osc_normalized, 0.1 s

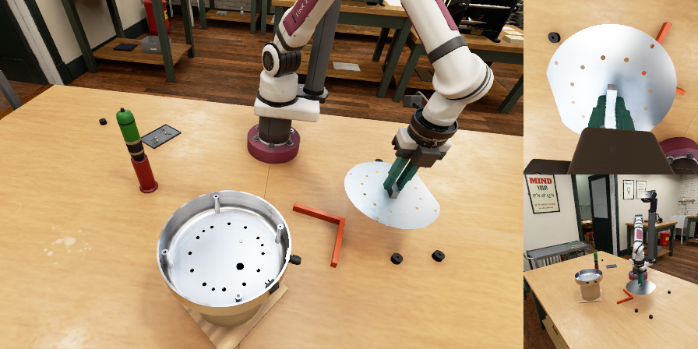R 277 277 154, -11 0 -99, 5 -100 -1, 12. Camera 715 33 552, -72 -6 -69, -13 99 5

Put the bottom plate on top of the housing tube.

[0.049, -0.117, 0.050, 0.002, -0.004, 0.115, 1.00]
